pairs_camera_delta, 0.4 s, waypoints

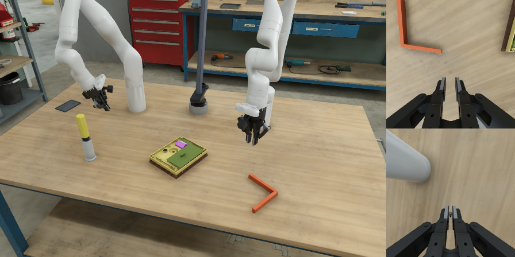R -430 -110 1471, 31 61 73, -4 78 -63, 6. L 224 37 1135, 1 84 54, -75 -35 56, 18. Camera 812, -1 -83 -55

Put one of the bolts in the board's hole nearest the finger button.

R: position x=+140 y=+48 z=-77 rotation rx=+2.9 ry=-3.0 rz=-23.0 grip=-6 | L: position x=+0 y=+0 z=+0 rotation rx=+0.2 ry=-0.1 rz=+0.1
